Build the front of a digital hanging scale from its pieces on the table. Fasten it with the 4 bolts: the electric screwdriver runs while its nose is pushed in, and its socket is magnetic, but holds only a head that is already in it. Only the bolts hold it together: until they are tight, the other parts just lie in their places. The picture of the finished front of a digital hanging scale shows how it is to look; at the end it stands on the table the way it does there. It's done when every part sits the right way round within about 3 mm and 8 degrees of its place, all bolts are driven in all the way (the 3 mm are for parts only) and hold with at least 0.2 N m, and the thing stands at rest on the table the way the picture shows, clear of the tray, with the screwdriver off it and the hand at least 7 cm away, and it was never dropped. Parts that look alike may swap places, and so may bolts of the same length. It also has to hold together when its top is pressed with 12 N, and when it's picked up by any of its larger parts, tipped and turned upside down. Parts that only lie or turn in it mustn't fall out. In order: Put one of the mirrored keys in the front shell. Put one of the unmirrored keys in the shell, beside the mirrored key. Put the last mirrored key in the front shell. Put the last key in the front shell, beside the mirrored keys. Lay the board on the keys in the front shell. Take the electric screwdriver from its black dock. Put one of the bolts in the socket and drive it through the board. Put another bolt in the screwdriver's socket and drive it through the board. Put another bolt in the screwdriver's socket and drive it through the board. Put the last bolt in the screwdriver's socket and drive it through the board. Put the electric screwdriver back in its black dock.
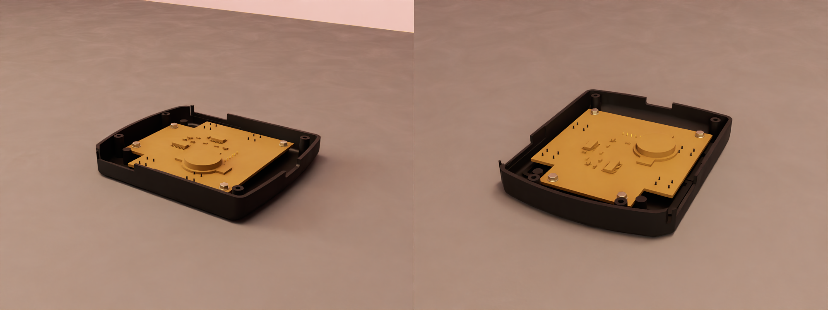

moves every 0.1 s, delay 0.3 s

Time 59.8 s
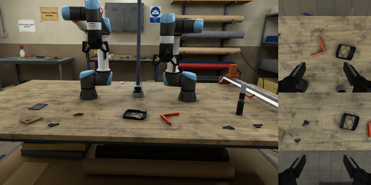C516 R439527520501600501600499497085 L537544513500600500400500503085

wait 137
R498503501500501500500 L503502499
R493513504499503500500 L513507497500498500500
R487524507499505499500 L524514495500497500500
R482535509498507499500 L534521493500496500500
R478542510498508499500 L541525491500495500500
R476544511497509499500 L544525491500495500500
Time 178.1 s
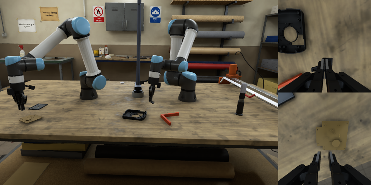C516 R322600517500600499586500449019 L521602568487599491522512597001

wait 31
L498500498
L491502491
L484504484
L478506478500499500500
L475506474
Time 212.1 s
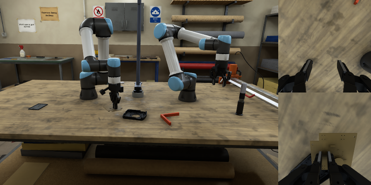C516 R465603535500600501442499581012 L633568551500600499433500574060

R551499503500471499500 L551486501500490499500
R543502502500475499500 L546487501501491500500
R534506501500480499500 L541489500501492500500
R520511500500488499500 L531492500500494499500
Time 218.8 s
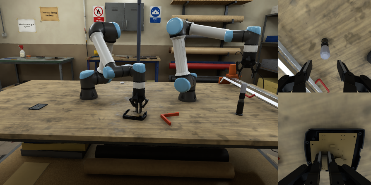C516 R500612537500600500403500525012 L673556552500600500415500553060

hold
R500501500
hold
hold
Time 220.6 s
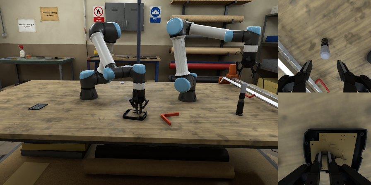C516 R500613537500600500403500525012 L673556552500600500415500553060

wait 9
R500499501
hold
hold
hold
hold
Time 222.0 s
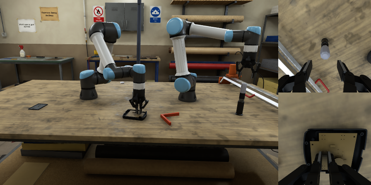C516 R500613538500600499403500525012 L673556552500600500415500553060

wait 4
R500500500
hold
hold
hold
R500500500
R500501500
R500502500
R500502500
R500502500
R500502500
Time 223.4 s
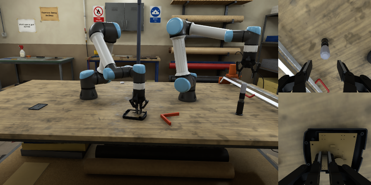C516 R500614538500600499403500525012 L673556552500600500415500553060

R500502500
R500503500
hold
hold
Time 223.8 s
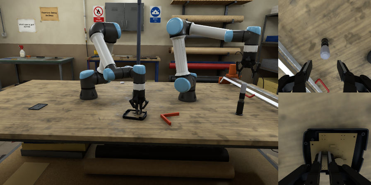C516 R500614538500600499403500525012 L673556552500600500415500553060

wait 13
R500501500
hold
R500499500
hold
R500498500
hold
hold
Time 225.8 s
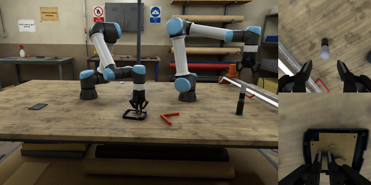C516 R500614538500600499403500525012 L673556552500600500415500553060

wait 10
R500500500500500499500
hold
hold
hold
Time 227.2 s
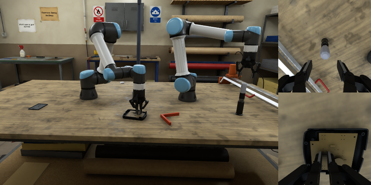C516 R500614538500600499403500525012 L673556552500600500415500553060

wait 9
R500501500
hold
R500502500
R500503500
hold
hold
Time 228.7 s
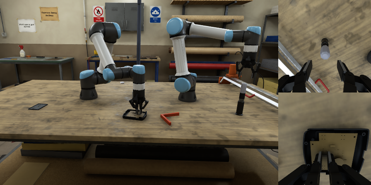C516 R500614538501600499403501525012 L673556552500600500415500553060

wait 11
R500502500
R500500500
hold
R500499500
R500498500
hold
hold
hold
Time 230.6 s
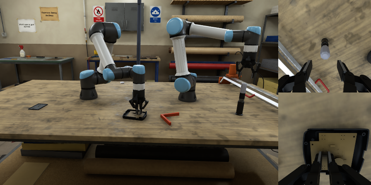C516 R500614538501600499403501525012 L673556552500600500415500553060

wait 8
R500500500500500501500
hold
hold
hold
hold
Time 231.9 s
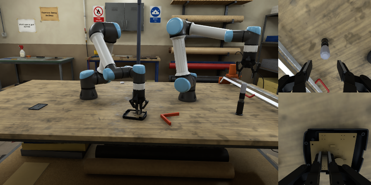C516 R500614538500600499403500525012 L673556552500600500415500553060

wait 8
R500500500500500501500
hold
hold
R500499500
hold
hold
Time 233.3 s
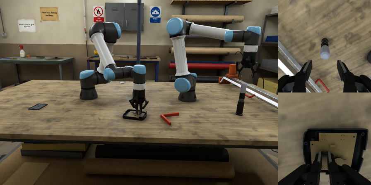C516 R500614538499600499403500525012 L673556552500600500415500553060

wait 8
R500500500
R500501500
R500502500
R500502500
R500502500
R500502500
R500502500
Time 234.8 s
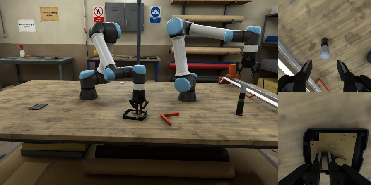C516 R500614538499600499403500525012 L673556552500600500415500553060

R500503500
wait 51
R500503500500500500515
R500503500500500500504
hold
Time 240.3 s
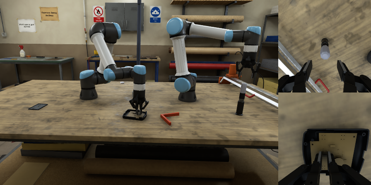C516 R500615537499600499403499525012 L673556552500600500415500553060

hold
hold
R500501500
R500498500
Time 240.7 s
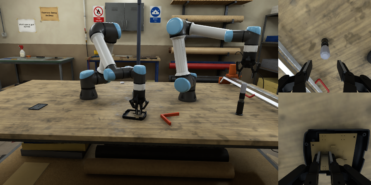C516 R500615537499600499403499525016 L673556552500600500415500553060

R500494500
R500488500500500500506
R500482500
R497481501500502500500
R486489503500508500500
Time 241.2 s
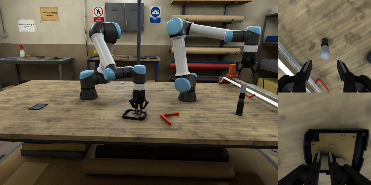C516 R500614537499600499403499525016 L673556552500600500415500553060

R473497505500516500500
R461500508500523499500
R454499510500527499500
R451498511500529500500
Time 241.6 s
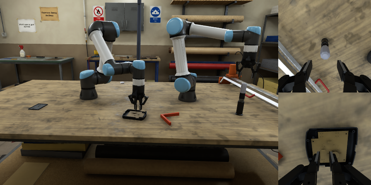C516 R498607538499600499405499530022 L673556552500600500415500553060

R452498511500530500500
R452498510500530500500
R451498510501530501500
R450498511501530501500
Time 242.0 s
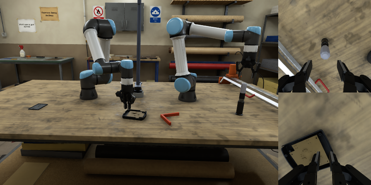C516 R478607542500600499423500564022 L673556552500600500415500553060

R451499510500529501500
R451499510500530501500
R451499510500529501503
R450499511500529501503
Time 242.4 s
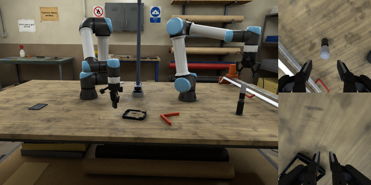C516 R457606546500600500459500591022 L673556552500600500415500553060

R450499511500530500489
R451499510500530500500
R452499508501530501488
R452498504501530501500
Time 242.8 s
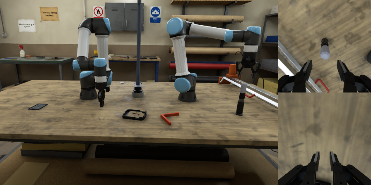C516 R435606550500600500504500600025 L673556552500600500415500553060

R451498500500530501500
R450498498500530501500
R448497497501530501500
R449498499501529501500
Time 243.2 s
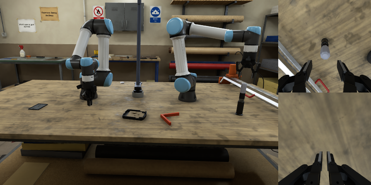C516 R414605553501600500548500588010 L673556552500600500415500553060

R449500502500528502500
R449500505500528502500
R449499508500528501500
R450499511500527501500
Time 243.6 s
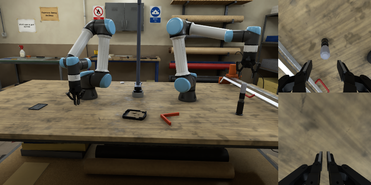C516 R392604552502600500581499558010 L673556552500600500415500553060

R451499513500527501500
R452498515500528501500
R452498517501529501500
R453499519501529501500
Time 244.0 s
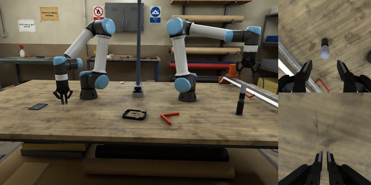C516 R370604555501600499598499520010 L673556552500600500415500553060

R454499520500529501500
R453499518500530501500
R452499516501531501500
R451499514501531500500
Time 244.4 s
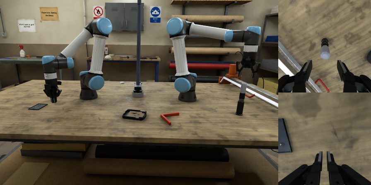C516 R349604561501600499597498476010 L673556552500600500415500553060

R453499512500529500500
R457499510500526501500
R464499508501521501500
R473499506501515501500
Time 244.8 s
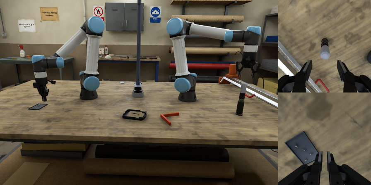C516 R329604568502600499576498435010 L673556552500600500415500553060

R482500503500510501500
R492500501
hold
hold
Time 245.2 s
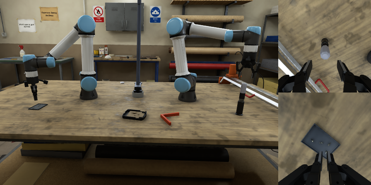C516 R313603572502600499551498414010 L673556552500600500415500553060

hold
hold
hold
hold
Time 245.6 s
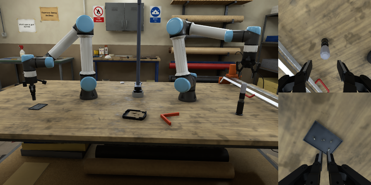C516 R311603572501600499548499412010 L673556552500600500415500553060

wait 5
L500501500
L499509500500495500500
L498518500500490500497
L498525500500490500507
L499527499500493500490
L500528499500497500494
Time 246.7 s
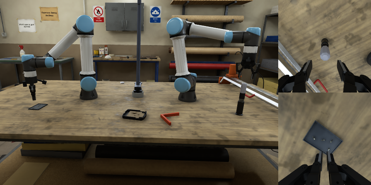C516 R311603572501600499548499412010 L673559552500600500412500548060

L500528499
L499524500499500499497
L499518500499500499494
L500511500
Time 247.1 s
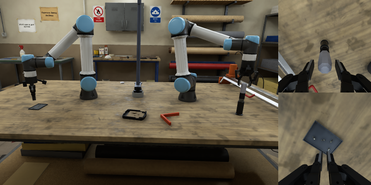C516 R311603572501600499548499412010 L672571552499600501408499540051

L500508501500500500497
L500504500
L500502500
L500501500
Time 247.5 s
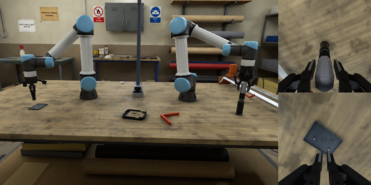C516 R311603572501600499548499412010 L672578552500600500408500540042

hold
hold
L500500500500500500494
hold
hold
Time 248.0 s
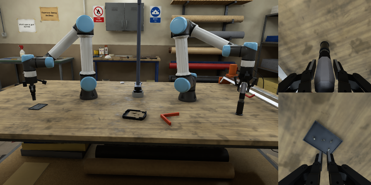C516 R311603572501600499548499412010 L672579552500600500408500540042

hold
L500500500500500500492
hold
hold
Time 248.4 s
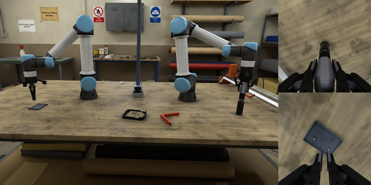C516 R311603572501600499548499412010 L672579552500600500408500540036

hold
L500500500500500500490
L500501500500500500490
L500497500500500500490
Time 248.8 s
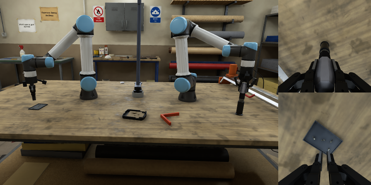C516 R311603572501600499548499412010 L672579552500600500408500540032

L500487500
L500476500
L500468500
L500465500
